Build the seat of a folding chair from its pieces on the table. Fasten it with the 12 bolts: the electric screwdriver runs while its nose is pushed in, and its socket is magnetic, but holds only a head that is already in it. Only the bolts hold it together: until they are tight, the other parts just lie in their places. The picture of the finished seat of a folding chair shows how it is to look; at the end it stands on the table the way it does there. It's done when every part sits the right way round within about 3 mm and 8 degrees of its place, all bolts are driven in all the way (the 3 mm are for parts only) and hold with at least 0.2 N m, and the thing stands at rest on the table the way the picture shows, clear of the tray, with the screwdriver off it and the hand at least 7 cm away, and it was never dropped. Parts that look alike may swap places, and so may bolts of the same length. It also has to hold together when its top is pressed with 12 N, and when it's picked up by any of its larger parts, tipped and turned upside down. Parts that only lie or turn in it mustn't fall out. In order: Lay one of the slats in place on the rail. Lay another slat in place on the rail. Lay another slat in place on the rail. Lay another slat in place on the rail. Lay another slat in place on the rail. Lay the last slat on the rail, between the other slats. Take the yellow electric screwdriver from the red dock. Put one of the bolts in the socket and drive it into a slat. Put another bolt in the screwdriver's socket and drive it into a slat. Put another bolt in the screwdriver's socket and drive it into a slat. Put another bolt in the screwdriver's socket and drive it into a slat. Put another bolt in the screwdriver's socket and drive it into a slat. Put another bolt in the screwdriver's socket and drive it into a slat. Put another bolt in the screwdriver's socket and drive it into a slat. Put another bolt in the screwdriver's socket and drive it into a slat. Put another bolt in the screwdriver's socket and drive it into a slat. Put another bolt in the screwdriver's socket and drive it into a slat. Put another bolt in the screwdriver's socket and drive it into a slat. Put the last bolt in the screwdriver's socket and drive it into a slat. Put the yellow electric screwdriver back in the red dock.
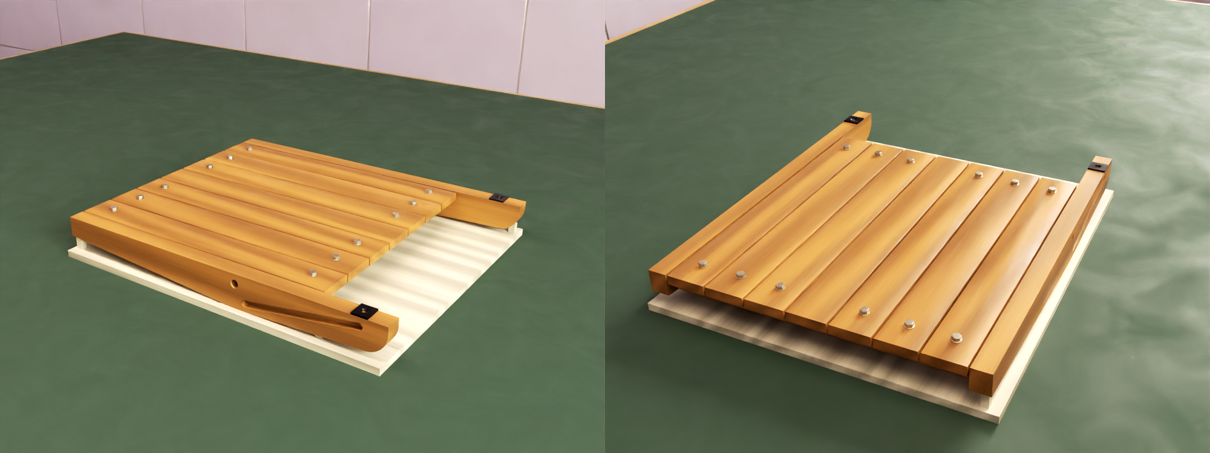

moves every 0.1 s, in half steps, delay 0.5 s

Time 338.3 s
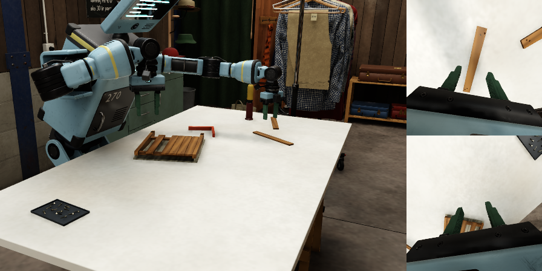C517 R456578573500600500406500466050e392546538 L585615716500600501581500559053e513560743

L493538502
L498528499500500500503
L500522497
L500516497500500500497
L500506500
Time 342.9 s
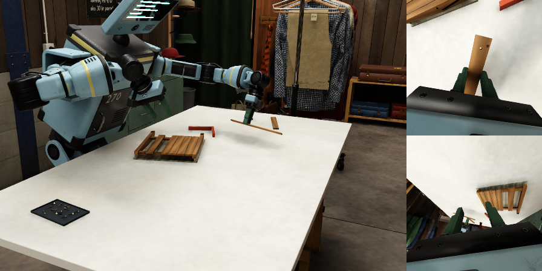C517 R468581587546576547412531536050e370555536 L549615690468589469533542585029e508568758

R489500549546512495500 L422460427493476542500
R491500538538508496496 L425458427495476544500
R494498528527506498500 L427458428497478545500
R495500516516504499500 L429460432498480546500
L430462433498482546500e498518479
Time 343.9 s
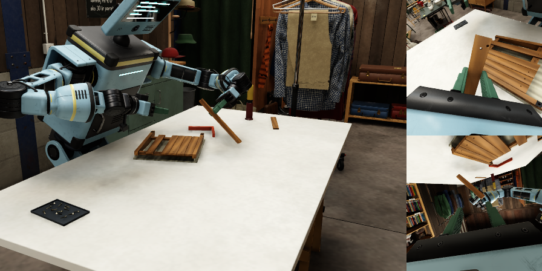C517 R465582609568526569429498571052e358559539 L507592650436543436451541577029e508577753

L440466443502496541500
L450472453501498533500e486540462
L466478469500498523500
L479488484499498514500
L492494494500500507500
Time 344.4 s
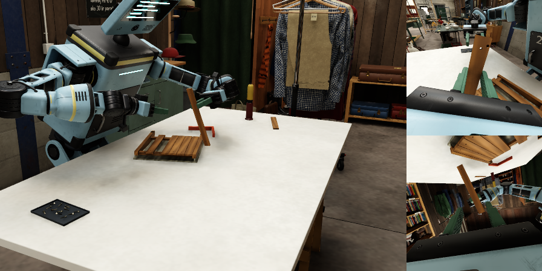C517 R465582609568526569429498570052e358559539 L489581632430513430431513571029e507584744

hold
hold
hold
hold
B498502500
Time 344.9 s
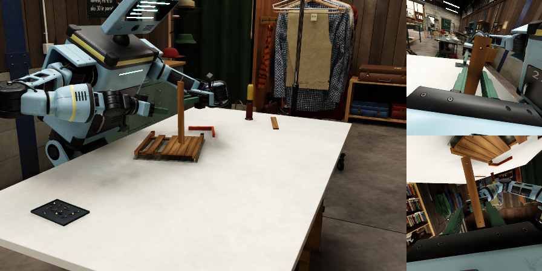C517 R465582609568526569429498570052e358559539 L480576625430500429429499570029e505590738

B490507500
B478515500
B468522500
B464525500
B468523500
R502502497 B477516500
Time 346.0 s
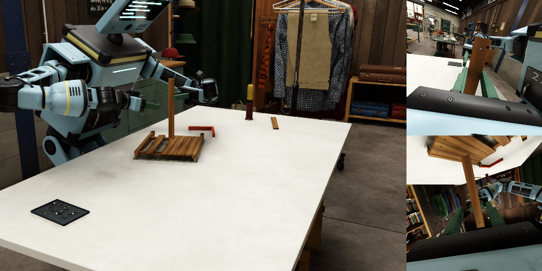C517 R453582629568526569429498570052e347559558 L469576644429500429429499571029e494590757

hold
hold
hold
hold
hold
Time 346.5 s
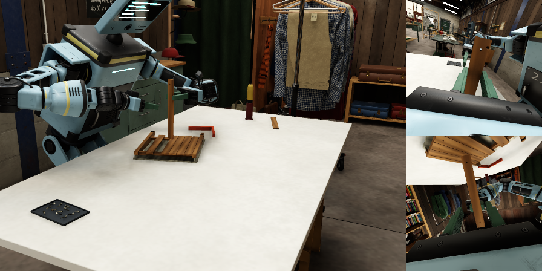C517 R453582628568526569429498571052e347559558 L469576644429500429429499571029e494590757

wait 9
R504504505502500497503
R516512519508500493500
R531522533514500488492
R542530541519500482500
R546536542520502480496e550604517
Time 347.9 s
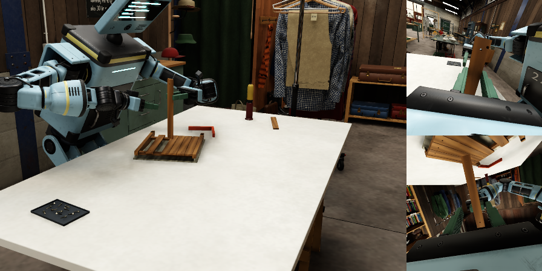C517 R453582628568526569429498571052e347559558 L469576644429500429429499571029e494590757

R544536538519504482500
R539528534514502485500
R530516527
R520504523
R514500515
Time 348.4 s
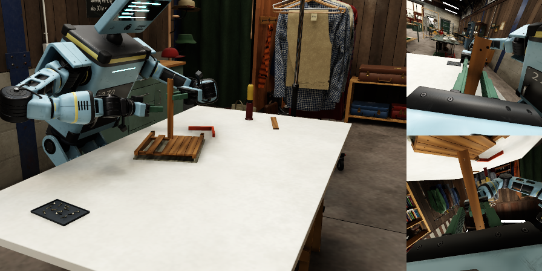C517 R460588636570510571429498570042e357576559 L469576644429500429429499571029e494590757

R507500508500500500500
R503500502
hold
hold
hold
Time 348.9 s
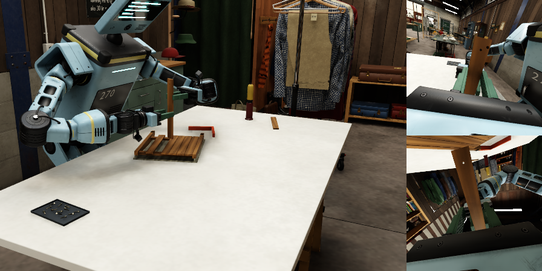C517 R469592644571499571429498571042e365589564 L469576644429500429429499571029e494590757

hold
hold
R502502501
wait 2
R499500502500500500493
hold
R500500500500500500493
hold
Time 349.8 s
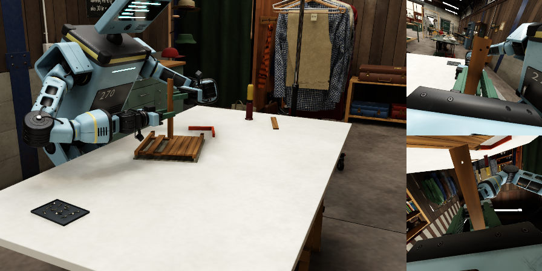C517 R470593645571499571429498571042e366590564 L469576644429500429429499571029e494590757

R500500500500500500493
hold
R500500500500500500493
hold
hold
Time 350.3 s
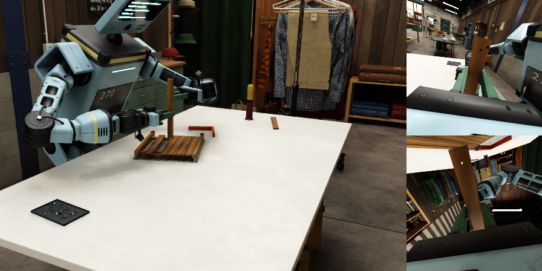C517 R470593645571499571429498571030e366590564 L469576644429500429429499571029e494590757

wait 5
L500500500500500500517
hold
hold
hold
L503500502
L515500516
L533502532e494508521
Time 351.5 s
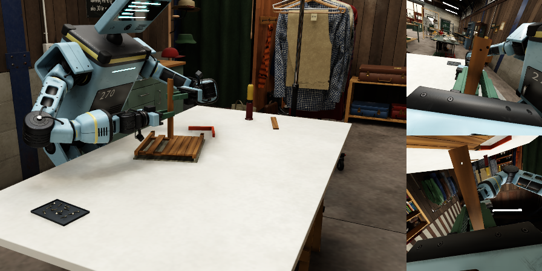C517 R470593645571499571429498571029e366590564 L469576644429500429429499571039e494590757

L551502553501500498500
L557502567505500494504
R506504502490500503500 L550502570510500483500
R512508504482500507500 L535504563516502472500
R516510502480500507500 L520504550516502472500
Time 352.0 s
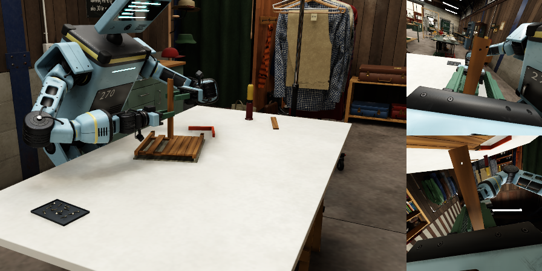C517 R470593645571499571429498571029e366590564 L473576647429500429429499571046e493591759

R516512499478498509500 L514504538512502477500
R516512499477498510500 L513504532511502478500
R514512501477498510500 L512502534511502478500
R516512502476498509500 L511502536514504478500
R519514502474498511500 L513502537515504476500
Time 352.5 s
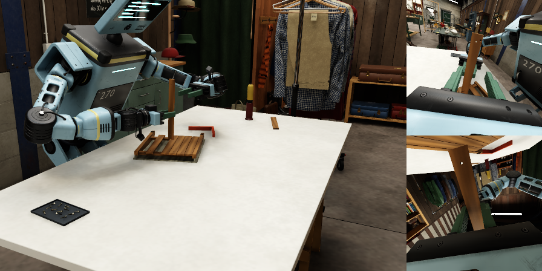C517 R471594645571506571429502571029e372580560 L484577663430517430430503571050e495582772

R520514500473496512500 L514502538514504475504
R518516503469494514500e565394523 L515504546517504470500
R515520504464494515500 L521504558521506466500
R508524506457492518500 L524504565523508462500
R502522507456490519500 L527504568526508462500
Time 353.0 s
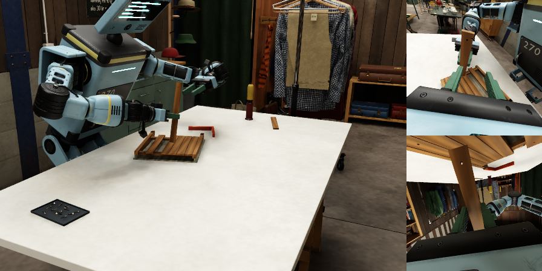C517 R476598646567529568427511568029e387556558 L487578673435541436433510574050e496574778

R496516505464492518500 L523502557522508467500
R495510504479494512500 L514500535516506479500
R493506502487496508500 L506500519508504489500
R493506502491496506500 L505500514506502492500
R492504504491496506500 L505500516507502490500
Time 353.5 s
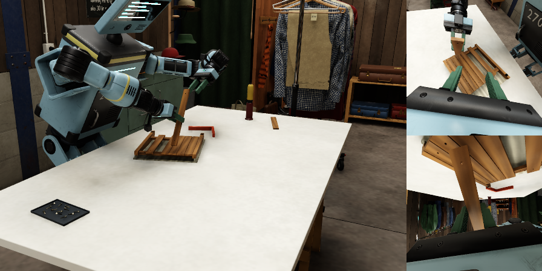C517 R479603647558557558421521558029e405524571 L492579687448568448440515579054e495564785

R492504504491496506500 L505500516507502490500
R493502502492496504500 L505500516506502492500
R493504502490498503500e508484519 L505500516506504492500
R492504504491498506500e507486518 L505500516506504492504
R492504504491496506500e506488519 L507500518507502490500
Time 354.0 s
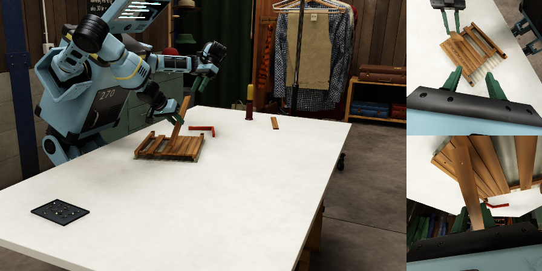C517 R478605647549571550417523550029e411511583 L495579695458581458446515583054e495560787

R489504504490494507500e507486520 L508500519508502489500
R485504506488494506500 L508498519508504489497
R484506505488496506500e508486523 L507498518507504490500
R484508505490496507500e506488522 L508500519509504492500
R486504505490496507500e506484525 L508498519508504489500
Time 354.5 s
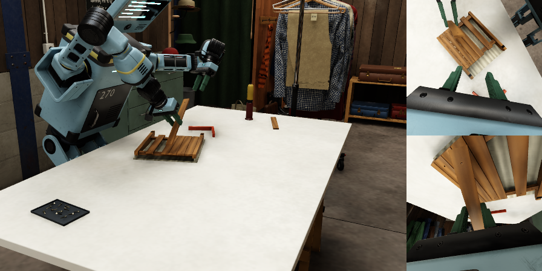C517 R476606648544578544414523545029e414506588 L497579700465587465450514585058e494558789

R484506505488494509500e508482529 L508498519508504489500
R466510509480492513500e508488523 L513500537516506482500
R442516514471486518500e509498514 L520500560523510472505
R426516519466482525500e514506511 L523498567526510469500
R419514522466482529500e522514511 L522498561526510472497e488474519
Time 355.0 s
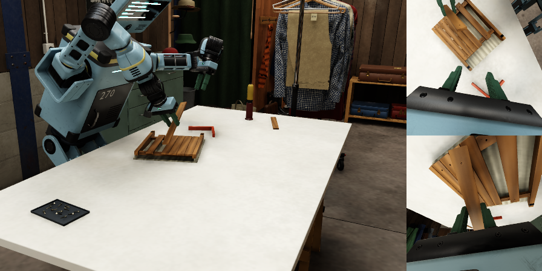C517 R472608649538584538411522540029e415502594 L499578705472592472454512588055e494555789

R421512519467482528500e529520512 L519500544520508480500
R425512517470482527500e535528513 L514500528514506488500e493480510
R445520514476486522500e537536510 L506500515508502493500
R468528506488492513500e533544499
R488526503e523538492
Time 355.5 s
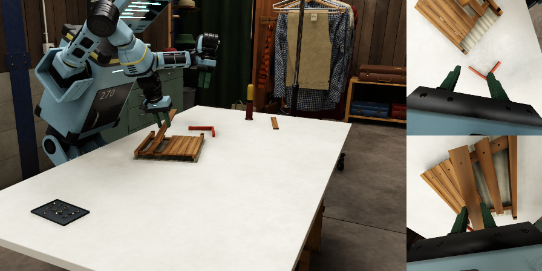C517 R458611653520596520404515525029e419502599 L503578718491599491462505592060e492551794

R497520500499500502500e514530491 L500500497
R499512502
hold
hold
hold
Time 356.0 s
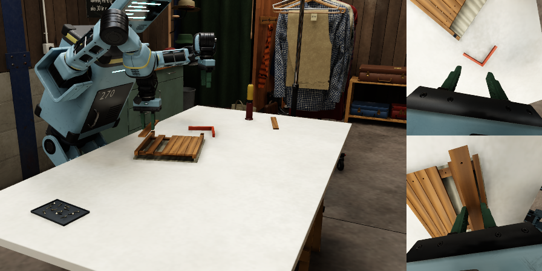C517 R444616656500600500401500511029e427511600 L506578724500600500465500594057e491548795

hold
hold
hold
hold
hold
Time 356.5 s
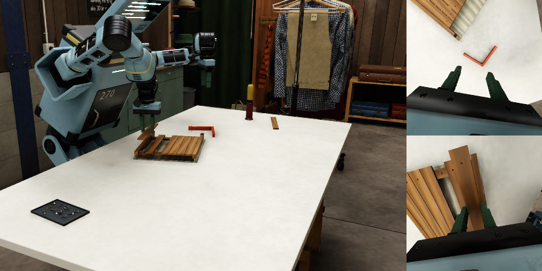C517 R443618656500600500401500511029e428513600 L506578723500600500465500594057e491548795

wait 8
R500508500e504510495
R500528500e516536489
R503544500e521552488
R503546500
R499540502
R500526503
R499518502
R500512500
hold
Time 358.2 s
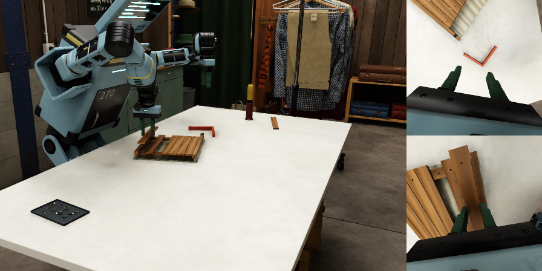C517 R444625656499600500401499511029e432522598 L506578723500600500465500594057e491548795

R502502501
hold
hold
hold
hold
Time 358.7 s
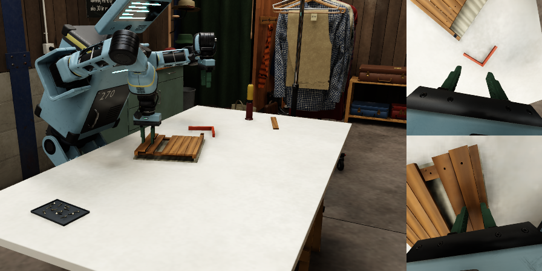C517 R444631656500600500401500511029e434525599 L506578723500600500465500594057e491548795

hold
R500502503
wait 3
R500502503
hold
hold
R500502500500500500515
R500502500500500500507
hold
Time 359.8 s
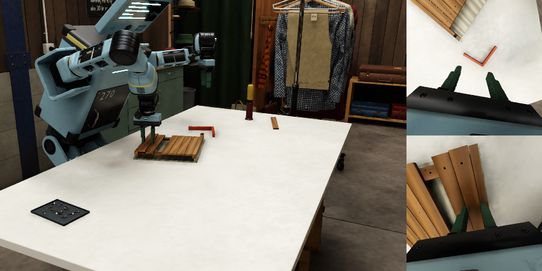C517 R444631657500600500401500511029e434525599 L506578723500600500465500594057e491548795

hold
R502498501
R502486501
R502468501500500500504
R501450498
R501438498500500500507e474456491
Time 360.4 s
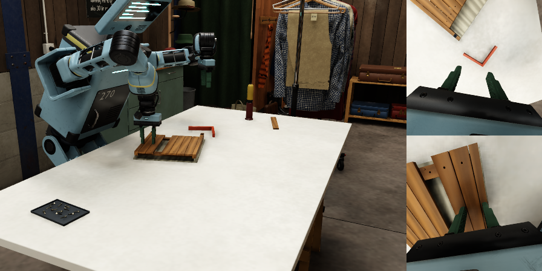C517 R444631657499600500401499511036e434525599 L506578723500600500465500594057e491548795

R502434501
R502440501500500500503
R499460502e481488486
R498478499
R498492499
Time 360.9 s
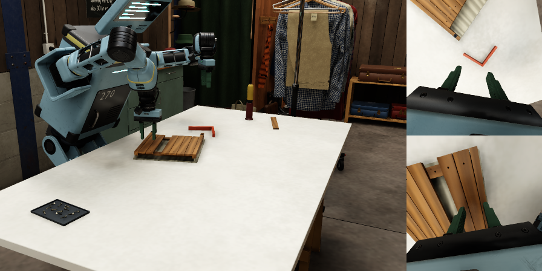C517 R444623657499600500401499511047e430518598 L506578723500600500465500594057e491548795

hold
hold
hold
hold
hold
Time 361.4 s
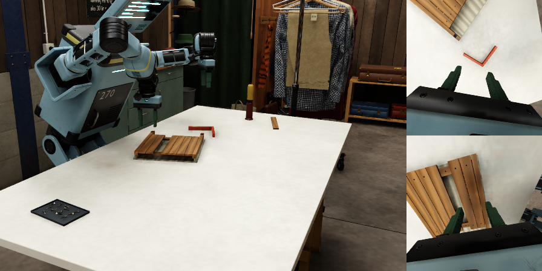C517 R444611657500600500401500511051e425514595 L506578723500600500465500594057e491548795

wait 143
B500501500
B501504500
B501507500
B502510500
B502513500
B502515500
B503518501
B503521501
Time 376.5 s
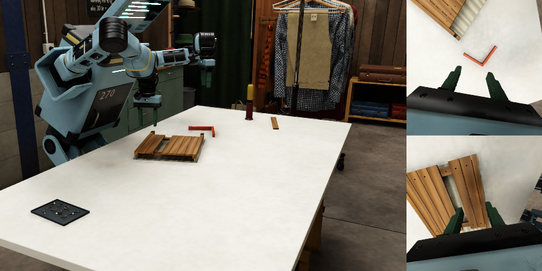C517 R444611658500600500401500511051e426514596 L506578724500600500465500594057e492548796

B504523500
B504526500
B504528501
B505530501
B505532500
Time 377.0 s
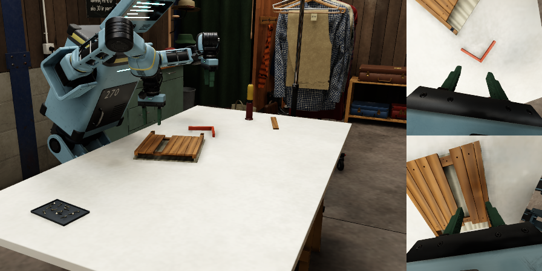C517 R449611665500600500401500511051e432514604 L511578731500600500465500594057e497548804

B505533500
B505535501
B506536501
B506537501
B506538500
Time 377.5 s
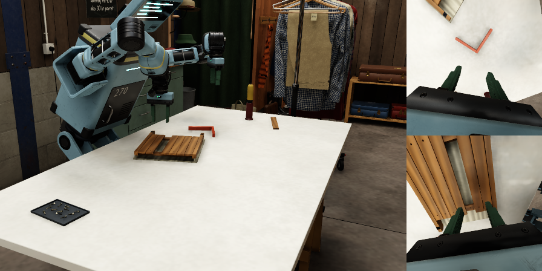C517 R458611678500600500401500511051e441514617 L519578744500600500465500594057e505548817

B506539500
B506540501
B506540501
B506539501
B506539501
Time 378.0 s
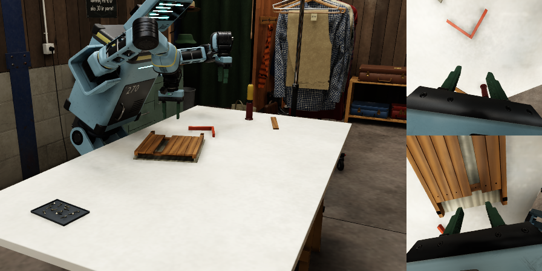C517 R469611694499600500401499510051e452514634 L530578761500600500465500594057e516548834

B506539501
B506538500
B506537500
B506536501
B506535501
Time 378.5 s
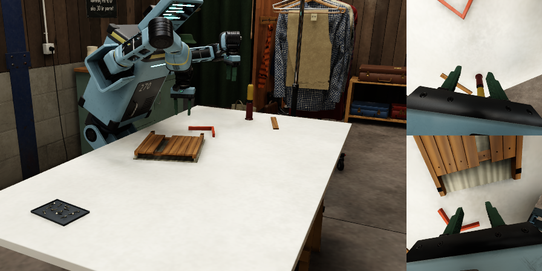C517 R481611713499600500401499510051e464514652 L542578780500600500464500593057e528548853

B505534501
B505532500
B505530500
B505528500
B504525501
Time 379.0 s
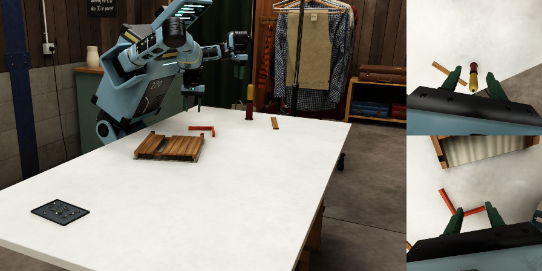C517 R492611730499600500400499510051e476514669 L553578797500600500464500593057e539548870

B503523501
B503521500
B503518500
B503515500
B502513500
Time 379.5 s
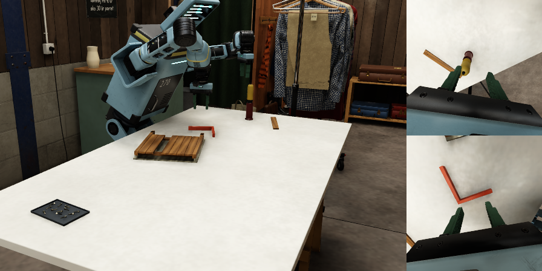C517 R502611744499600500400499510051e485514683 L563578811500600500464500593057e548548884

B501510500
B501507501
hold
hold
hold
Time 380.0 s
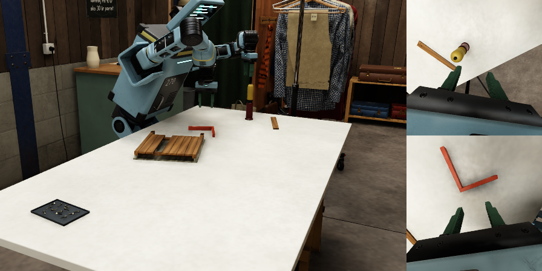C517 R507611753499600500400499510051e490514691 L568578820500600500464500593057e553548892

hold
hold
hold
hold
hold
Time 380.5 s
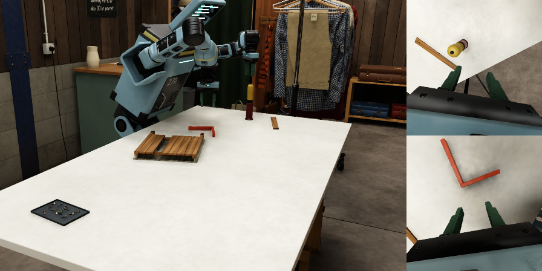C517 R509611755499600500400499510051e491514693 L569578822500600500464500593057e554548894

hold
hold
hold
hold
hold
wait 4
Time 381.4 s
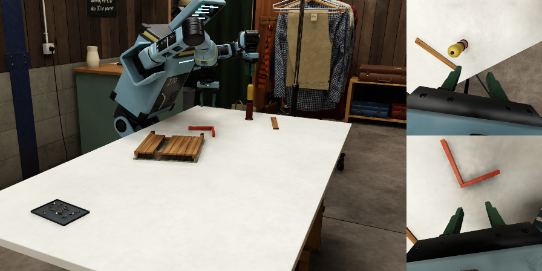C517 R508611755500600500400499510051e491514693 L569578822500600500464500593057e554548894

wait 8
R504492488 L510500490500490500500
R508484469e476506465 L525498476500478500500e511482478
R512472444e458518436 L544496458500462500500
R514464421 L560496440500446500500
R514460408 L565508433500440500500
R511458406e421524426 L564524441501444498500
R508454406 L557544450501450498500e518508446
R508452406e423522445 L549562454498456499500
R508452406e427534451 L543576459498460499500e511526461
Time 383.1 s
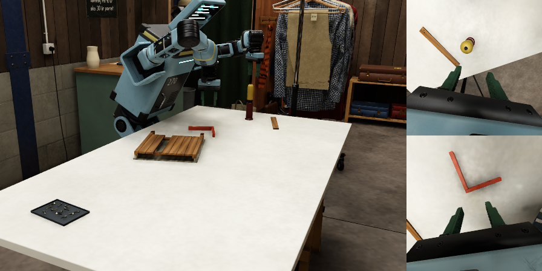C517 R511605744500600500400500510051e482516681 L578577814499600500440500580058e558545885

R501458406 L538592466500464500500
R498454409 L538580466500466497500
R491458416e439524475 L536584469501466498500
R487460423 L533576472501470498500
R488464429 L529568474498474499500
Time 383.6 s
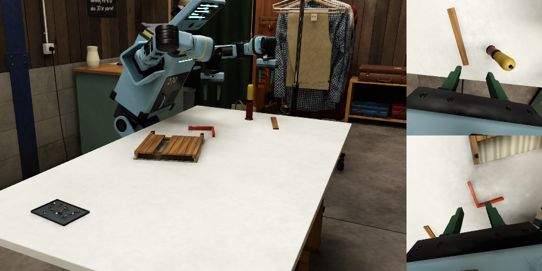C517 R513591715500600501400500510051e461523664 L594593799499600500409499542057e563549870

R492470444 L522548481498480499500
R496482462 L513532490500486500500
R498490479 L505516494
hold
hold
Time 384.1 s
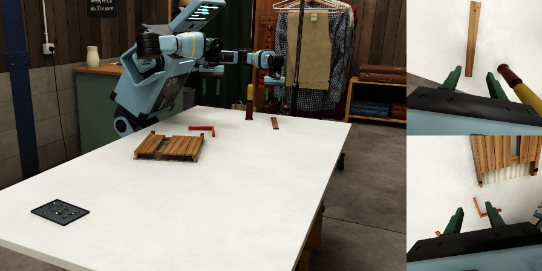C517 R511581696500600501400500510051e444528657 L602611791499600500401499517057e565558859

hold
hold
hold
hold
hold
